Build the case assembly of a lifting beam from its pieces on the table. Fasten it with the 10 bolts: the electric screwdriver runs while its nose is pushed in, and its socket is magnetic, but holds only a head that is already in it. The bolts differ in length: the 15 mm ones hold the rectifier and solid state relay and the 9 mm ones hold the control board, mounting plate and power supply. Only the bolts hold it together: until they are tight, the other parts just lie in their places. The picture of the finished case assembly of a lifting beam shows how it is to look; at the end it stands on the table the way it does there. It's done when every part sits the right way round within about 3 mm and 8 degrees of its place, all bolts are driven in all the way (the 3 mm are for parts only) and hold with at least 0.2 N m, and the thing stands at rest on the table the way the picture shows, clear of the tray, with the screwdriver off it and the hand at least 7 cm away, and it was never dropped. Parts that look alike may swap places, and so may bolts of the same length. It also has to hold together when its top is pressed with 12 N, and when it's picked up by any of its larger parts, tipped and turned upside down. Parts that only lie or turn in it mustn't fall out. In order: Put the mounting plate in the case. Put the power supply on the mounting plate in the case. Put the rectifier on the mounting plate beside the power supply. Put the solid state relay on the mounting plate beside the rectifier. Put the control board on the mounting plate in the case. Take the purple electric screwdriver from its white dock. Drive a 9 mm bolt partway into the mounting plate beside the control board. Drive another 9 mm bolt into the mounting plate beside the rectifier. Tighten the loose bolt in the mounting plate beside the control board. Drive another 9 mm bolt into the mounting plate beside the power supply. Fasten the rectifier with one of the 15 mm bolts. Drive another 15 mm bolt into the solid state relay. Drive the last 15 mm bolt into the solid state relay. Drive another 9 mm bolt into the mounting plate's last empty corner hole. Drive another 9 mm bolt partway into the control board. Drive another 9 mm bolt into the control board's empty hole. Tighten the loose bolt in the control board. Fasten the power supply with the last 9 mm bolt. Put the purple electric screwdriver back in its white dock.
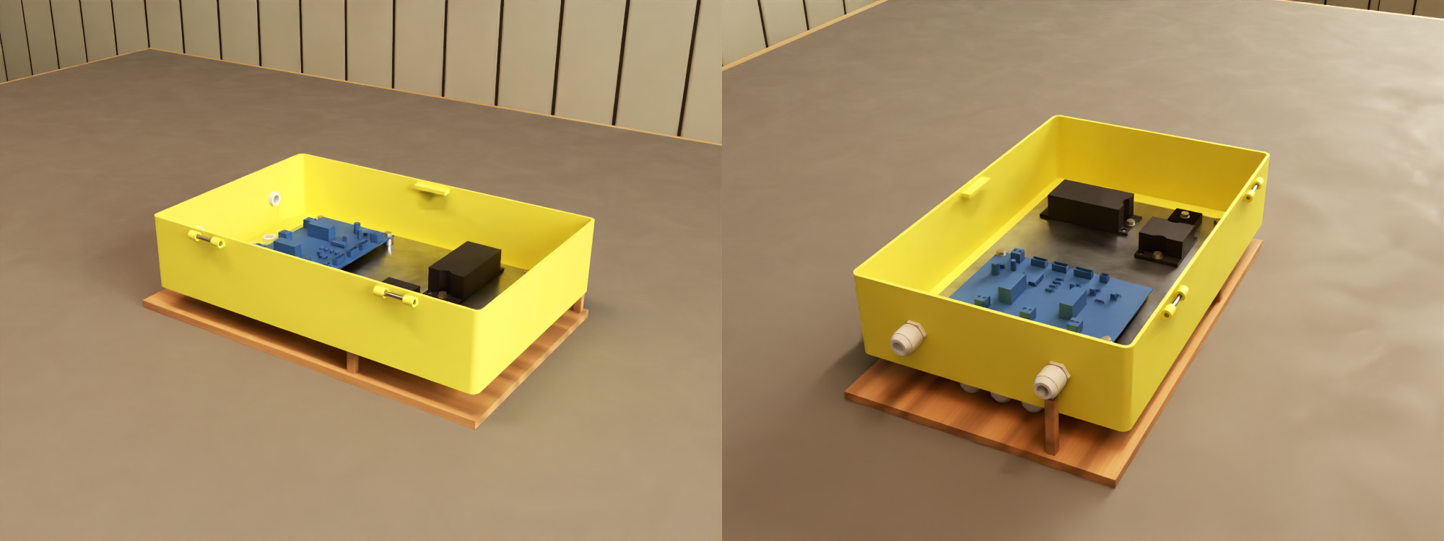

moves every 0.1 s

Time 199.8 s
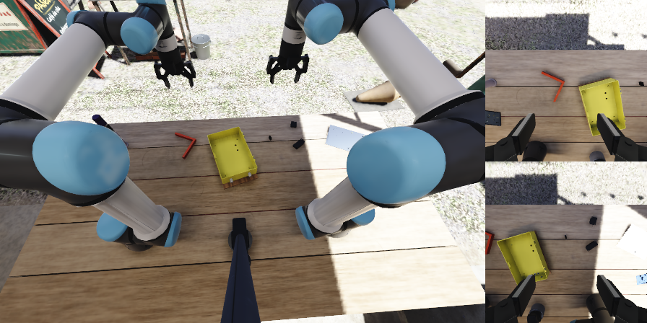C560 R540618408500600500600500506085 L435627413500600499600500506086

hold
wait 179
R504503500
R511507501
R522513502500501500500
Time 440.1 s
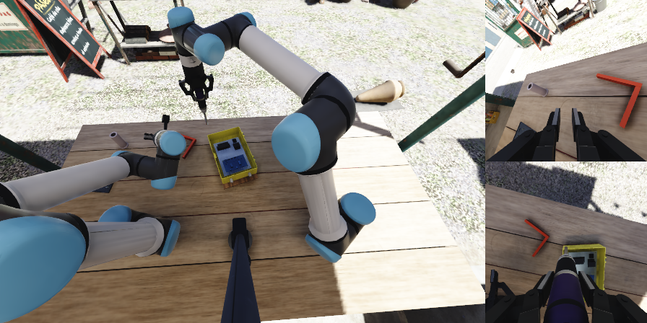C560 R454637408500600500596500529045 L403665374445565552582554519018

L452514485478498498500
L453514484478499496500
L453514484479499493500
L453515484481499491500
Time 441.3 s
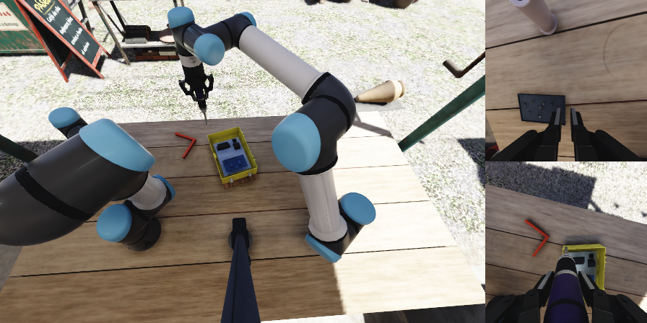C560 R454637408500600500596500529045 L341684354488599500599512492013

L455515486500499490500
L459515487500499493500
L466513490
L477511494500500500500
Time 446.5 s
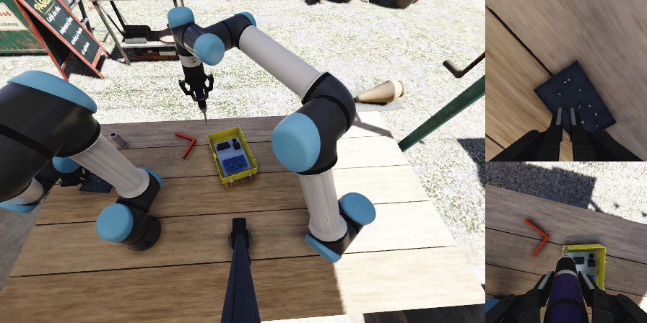C560 R454637408500600500596500529045 L315702338500600500561500579009

L499511498
L500506499
hold
hold
hold
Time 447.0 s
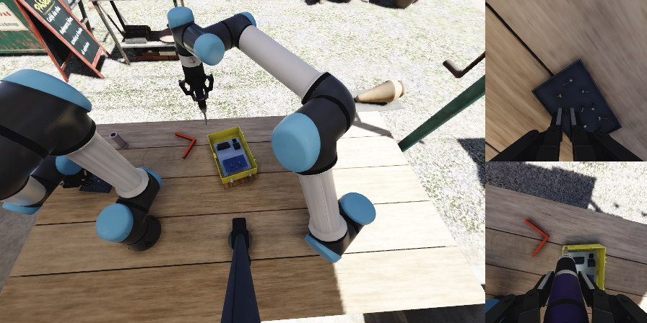C560 R454637408500600500596500529045 L315704337500600500561500579009

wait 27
L500501500
L499502500
L499504500500501500500
L500505500
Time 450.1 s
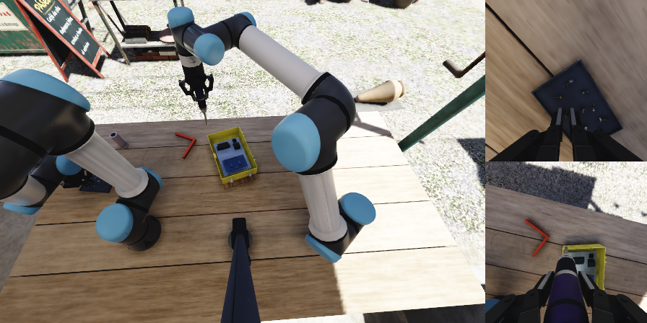C560 R454637408500600500596500529045 L315705337500600500562500579009

L500505500500501500500
L500505501500501500500
L500505501500501500500
L500505500
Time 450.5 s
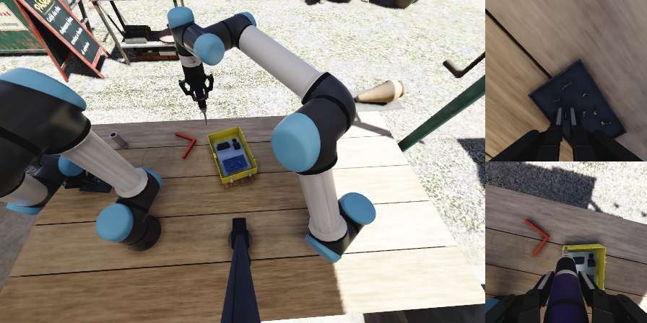C560 R454637408500600500596500529045 L315707338500600500563500578009

L500504500
L500504500
L500504500
L500504500
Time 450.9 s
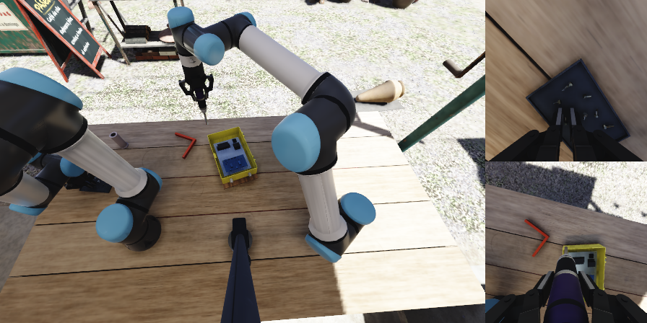C560 R454637408500600500596500529045 L315709338500600500563500578009

L500504500
R500500500 L500500500
hold
hold
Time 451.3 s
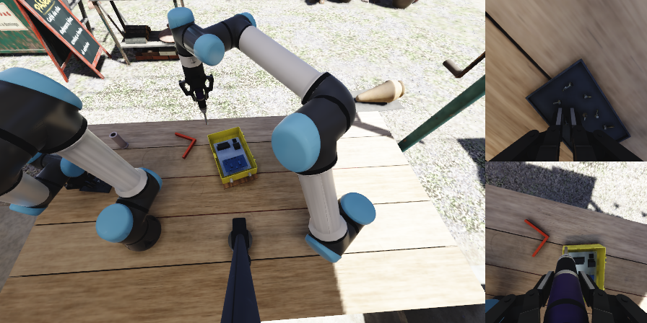C560 R454637408500600500596500529045 L315709338500600500563500578009

hold
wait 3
L500500500500501501495
L500500500501501501495
L500500500501500502493
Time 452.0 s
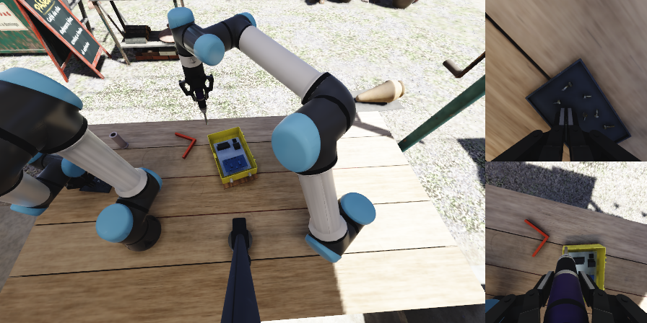C560 R454637408500600500596500529045 L315709338499600501564500577002

hold
hold
hold
L500499500
L500496500
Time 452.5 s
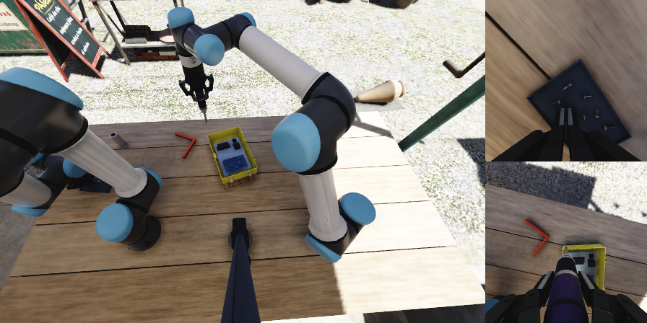C560 R454637408500600500596500529045 L315709338498600501563501577002

L500493500
L500492500
L500494500
L500497499
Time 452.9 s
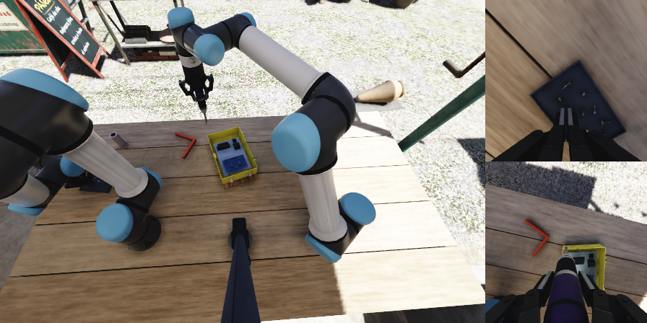C560 R454637408500600500596500529045 L315706338498600501563501577002

hold
L500500500
hold
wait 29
R500498500 L500499500
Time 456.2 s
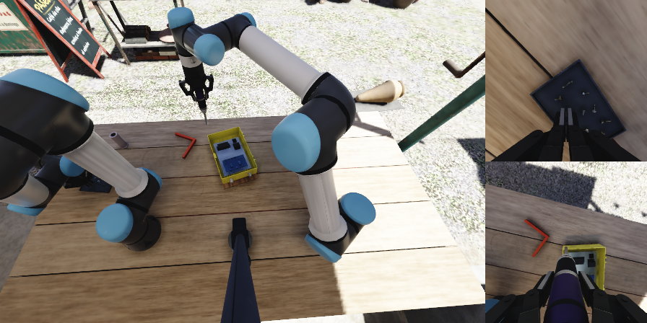C560 R454637408500600500596500529045 L315706337498600501563501577002

R500493500 L501495500
R500488498 L503491501
R499487492 L511490503501500499500
R497489483 L520492504501500498500
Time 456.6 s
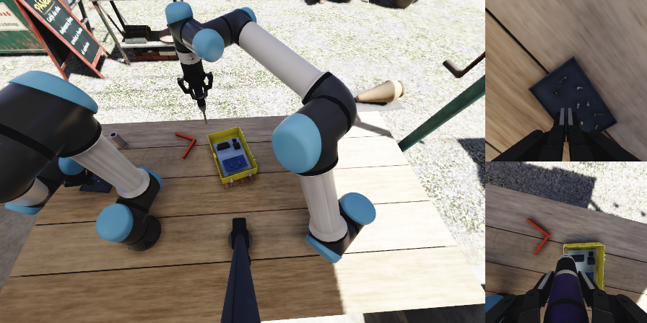C560 R454633405500600500596500529045 L318702338498600502563500577002

R494492472 L532492506501501495500
R492493462 L542492508502502491500
R491494456 L548492509504503486500
R491495453 L550492510504504482500
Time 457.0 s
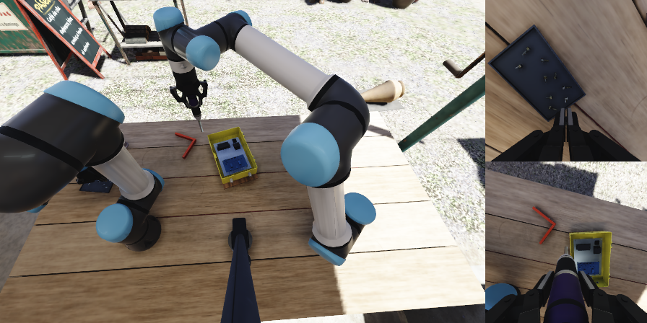C560 R451631388500600500596500529045 L337699342513599506565487575002

R490495452 L551492510503503479500
R490495453 L551492510502503478500
R491497455 L551492510501502478500
R492498458 L551491510500502478500
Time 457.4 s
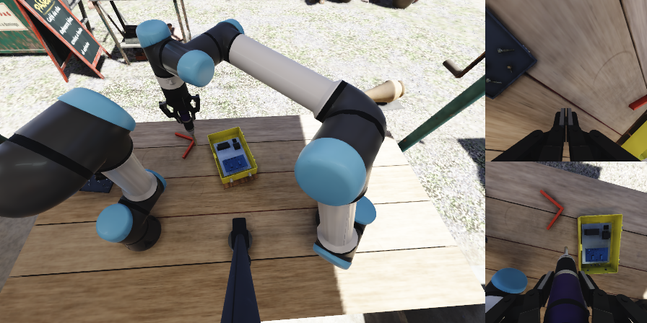C560 R447630368500600500596500529045 L359695346542591506561467572002

R493500467 L551491510498501478500
R495501477 L551492509496500479500
R498505488 L551492509495500479500
R500507496 L550491509494500479500
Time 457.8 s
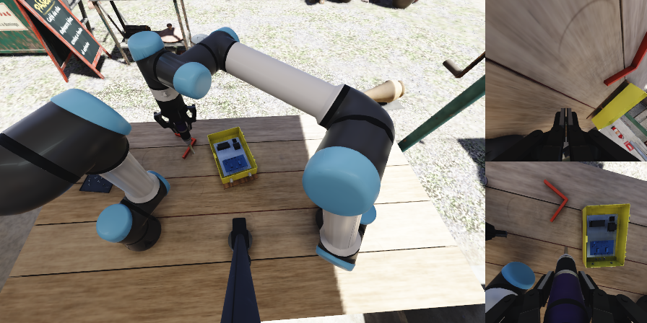C560 R445632360500600500596500529045 L381692350566575501550455574002

R500505500 L551491510492500480500
L551491510491499481500
L550491510489499482500
L550490510488499482500
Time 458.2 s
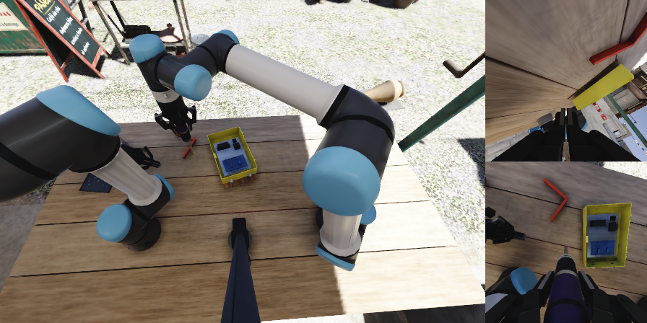C560 R445632360500600500596500529045 L403687354583554491538456581002

L551491509487498483500
L550491509486497484500
L548491509485498486500
L548492509485498487500
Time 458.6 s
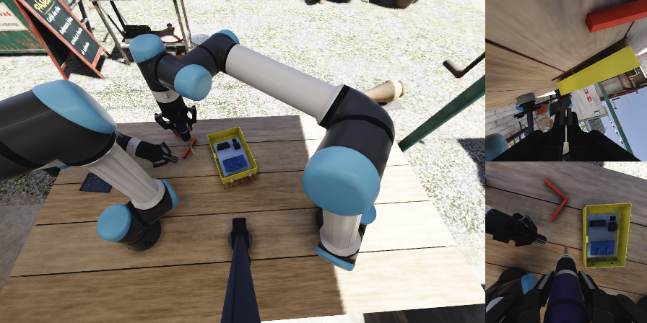C560 R445632360500600500596500529045 L425683358593533483528468590002

L546493508488498490500
L541494508492498494500
L531495506496499497500
L520496504
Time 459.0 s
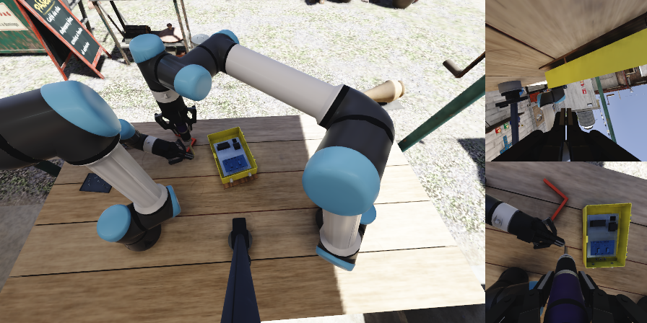C560 R445632360500600500596500529045 L441681361595524480525476594002

L510498502500499499500
hold
hold
L500500501
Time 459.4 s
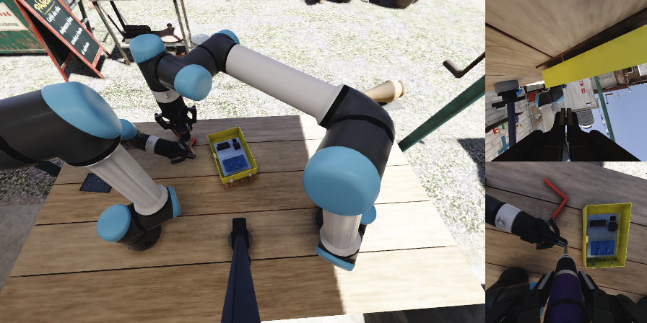C560 R445632360500600500596500529045 L442681361595523481524475594002

hold
L500500500
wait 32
R500500501
R500502502
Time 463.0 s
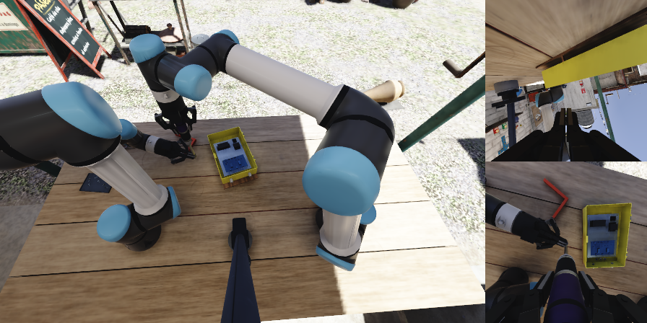C560 R445633360500600500596500529045 L442681362595523481524475594002

R501503503
R501504502
R500503501
R500502500
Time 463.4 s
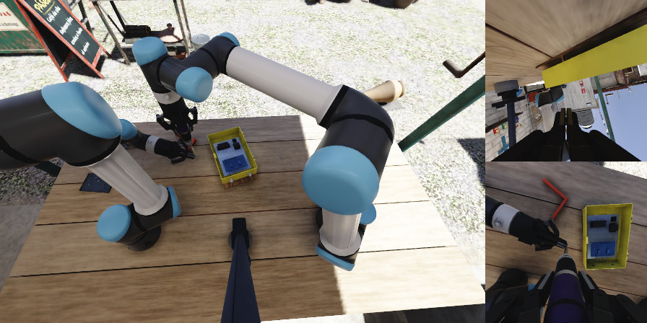C560 R445635361500600500596500529045 L442681362595523481524475594002

R500501500
R500501500 L500499500
R500501500
R500501500
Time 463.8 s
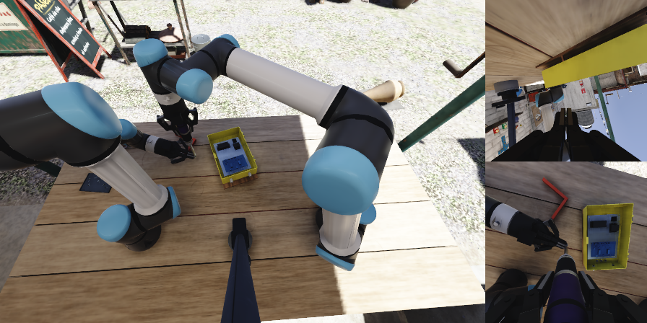C560 R445635361500600500596500529045 L442680362595523481524475594002

R500501500
R500499500
R500498500 L500499500
hold
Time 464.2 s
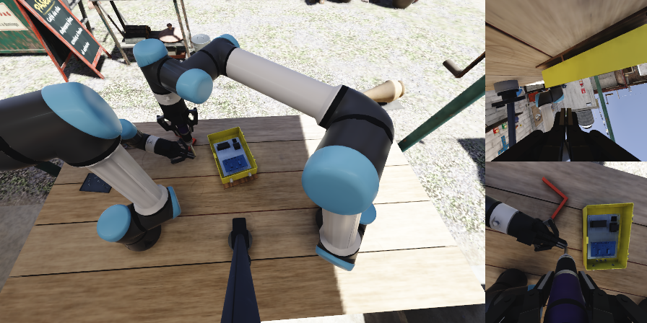C560 R445635361500600500596500529045 L442680362595523481524475594002

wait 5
R500500500
R499501499
hold
R499500499
R499500498
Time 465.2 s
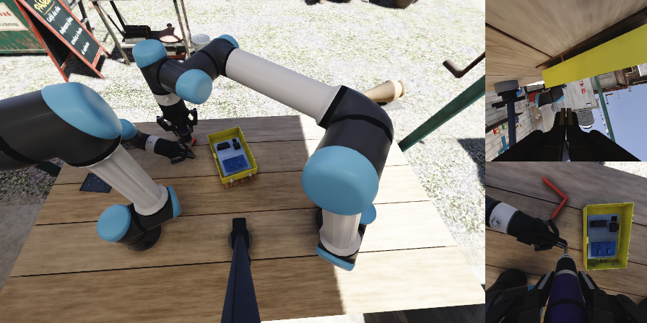C560 R445636360501600500596499529045 L442680362595524481524475594002

hold
R499500498
R500500498
hold
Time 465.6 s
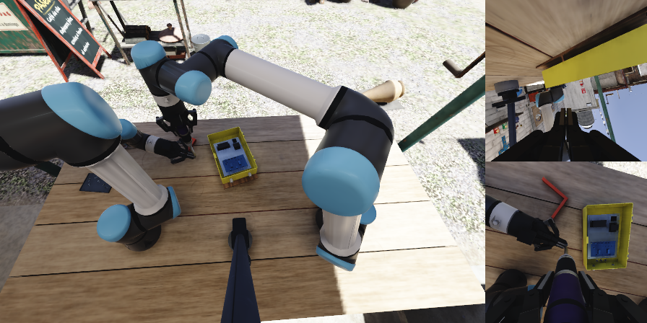C560 R445636360501600501596499529045 L442680361595523481525475594002

hold
L500500500495500502500
R499500500 L499500499489500504500
L499499499485500505500
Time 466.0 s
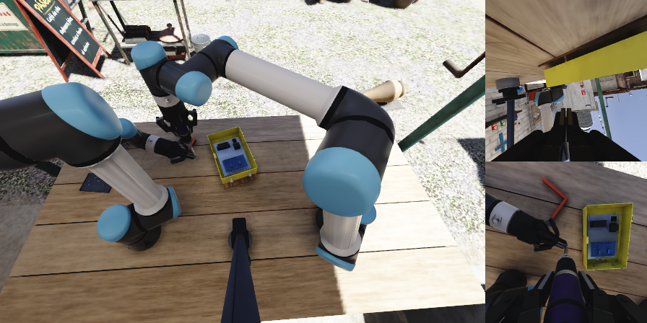C560 R445636360501600501596499529045 L442681361595525479525484595002

R501499501 L500499498484499504500
R501500501 L500499499489499503500
L500500499496500501500
R500500501
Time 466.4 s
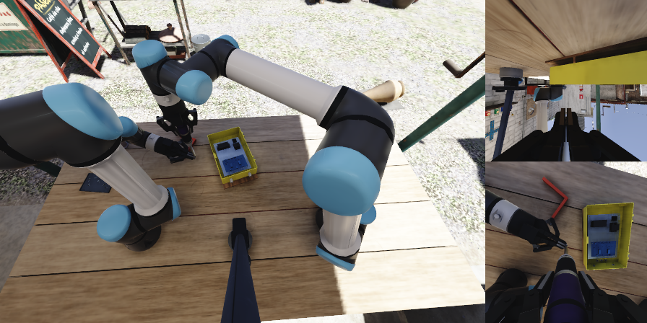C560 R445636360500600500596500529045 L442681361594526476525500597002

L500499500
hold
hold
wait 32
R500500500501496500500
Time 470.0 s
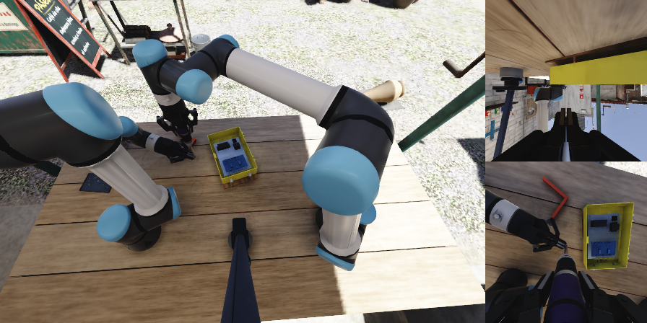C560 R445636360500600500596500529045 L442680361594526476525500597002

R500500500501489500500
R500500500500483500500
R500500500500481500500
R500500500500481500500
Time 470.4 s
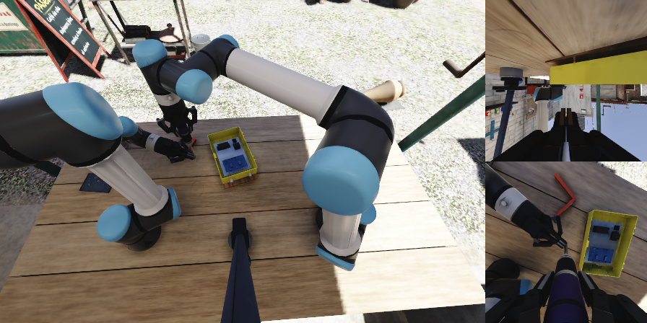C560 R445636360500600500587500550045 L442680361594526476525500597002

R500500500500481500500
R500500500500481500500
R500500500501482500500
R500500500500482500500
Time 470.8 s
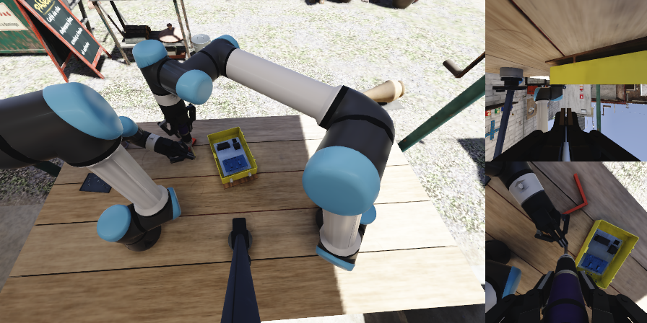C560 R445636360500600500569500572045 L442680361594526476525500597002

R500500500500481500500
R500500500500481500500
R500498500500481500500
R500498500500482500500
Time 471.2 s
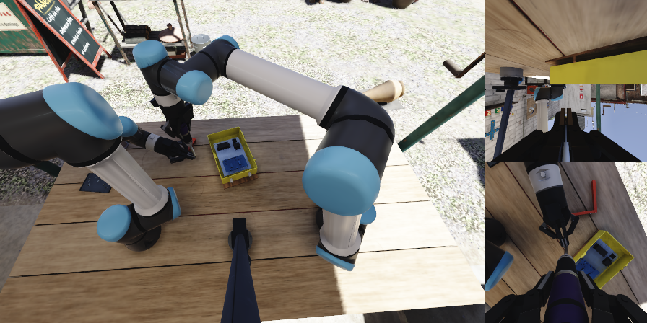C560 R445636360500600500546500589045 L442680361594525476525500597002

R500499500500482500500
R500499500500481500500
R500499500500481500500
R500498499500481500500
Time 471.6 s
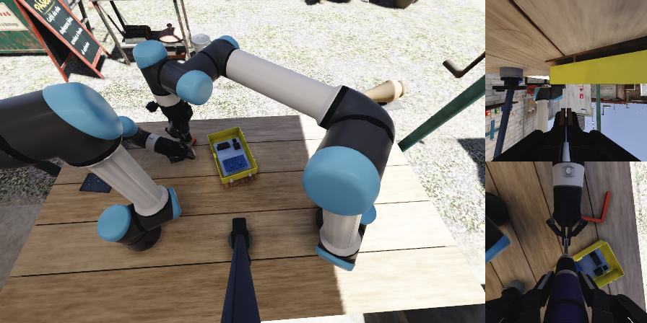C560 R445636360500600500519500598045 L442680361594525476525500597002

R500498499500482500500
R500499500500488500500
R500499500500501500500
R500499500500509500500
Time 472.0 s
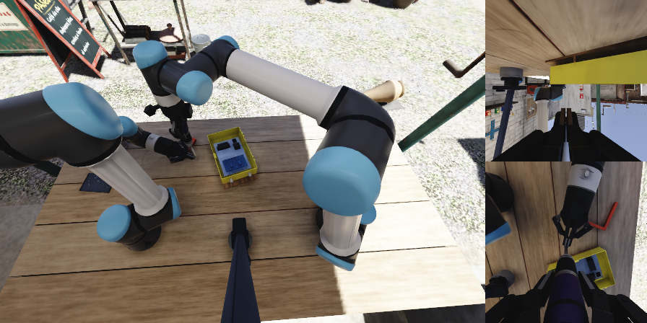C560 R445636360500600500504500600045 L442680361594525476525500597002

hold
hold
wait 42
L500501500500500500514
L500501500500500500507
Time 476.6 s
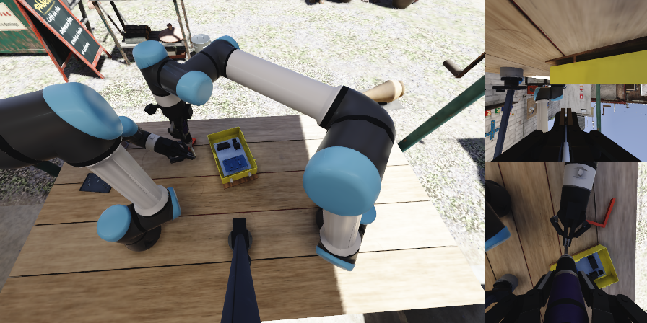C560 R445636360500600500509500600045 L442680361594525476525500597002

R500498500
hold
hold
hold
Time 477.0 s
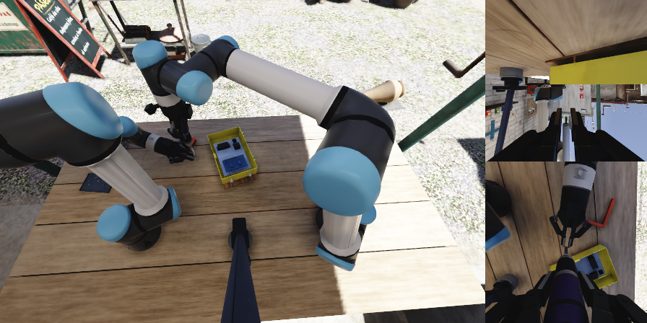C560 R445636360500600500509500600045 L442681361594525476525500597013

hold
hold
L496500501
L487500503
L477501502
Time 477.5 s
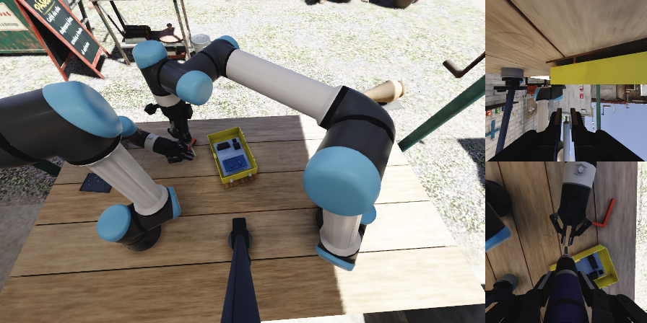C560 R445636360500600500509500600045 L439681361594526476525500597013

L467503498499500502500
R501497500 L459505495499498505500
R501493500 L452506493498496509500
R505492499 L448507491497495513500
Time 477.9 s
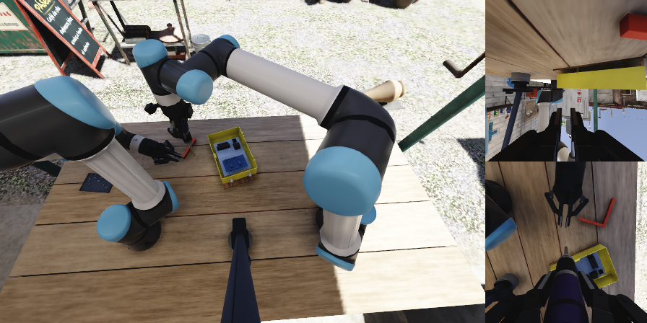C560 R445635360500600500509500600045 L422682359593532479521503598013

R510497497 L448508490496493516500
R518504494 L448509489495491518500
R527509491 L448509489494489519500
R536511488 L447509490494488520500
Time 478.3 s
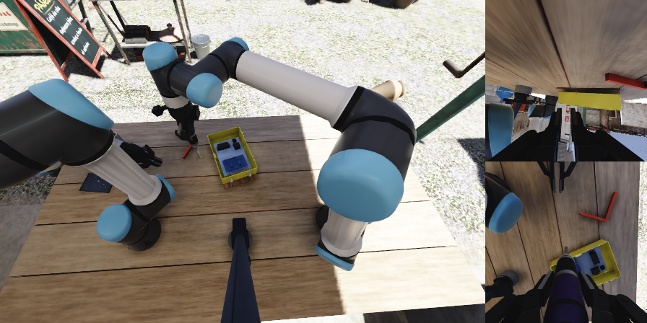C560 R453636357500600500509500600045 L399686355585552489505513599013

R541511486 L448509490493487520500
R542512486 L447508490492485520497
R540514487 L446508490492484520500
R534519489 L446508489492482521500
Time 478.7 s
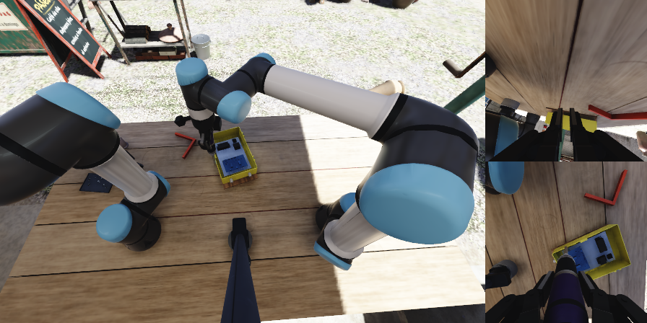C560 R471643352499600500509500600045 L376690350569573499478522595010

R525522492 L446509489491480521500
R515523495 L446508489491479521500
R508522498 L446508489491478521500
R503519499 L446507489491477521500
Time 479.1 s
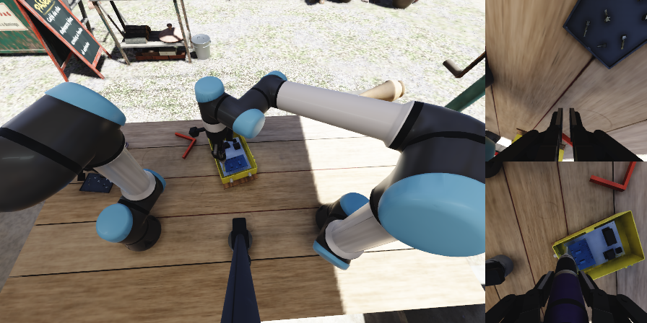C560 R478653349500600500509500600045 L352694345544590506444522580010

R501516500 L446507489491475520500
R500511500 L445507489491474520500
R500504500 L446508489491474520500
L447508488493476518500
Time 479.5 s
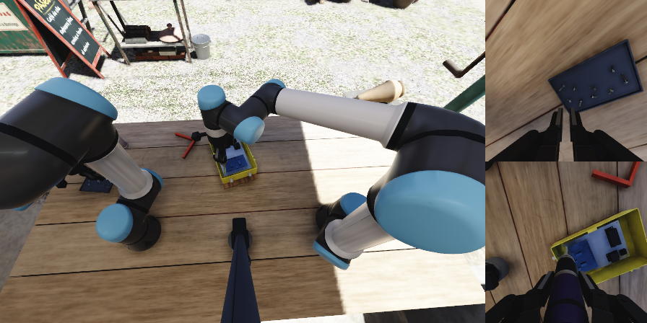C560 R478658349500600500509500600045 L329697340515599504414511550010

L449508489495481514500
L456508491496488510500
L468508493498494506500
L480509496
